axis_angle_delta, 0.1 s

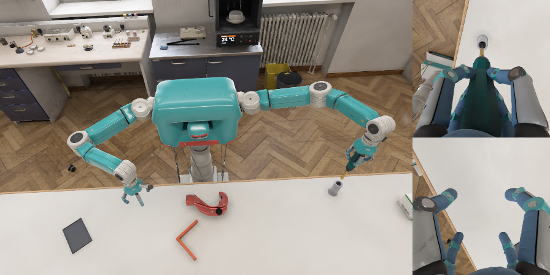R 399 -300 909, 0 -1 -100, 51 -86 0, 89, tips 0 -52 123, 51 0 123, 0 51 123, -51 0 124. L 363 694 1056, -2 0 -100, 44 90 -1, 24, tips 0 19 122, 18 0 123, 0 -18 122, -19 0 122. Base. Camera 966 38 1930, -67 0 -74, 4 100 -4

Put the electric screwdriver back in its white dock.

right position: 0.0 0.0 0.0; gripper: 9.0; thumb: 0.0 0.0 0.0; index: 0.0 0.0 0.0; middle: 0.0 0.0 0.0; ring: 0.0 0.0 0.0
left position: -0.1 0.0 -0.1; gripper: 0.9; thumb: -0.1 -1.8 -1.0; index: -2.7 0.2 -1.7; middle: -0.3 2.6 -1.6; ring: 2.8 0.2 -1.7
base: 0.0 0.0 0.0
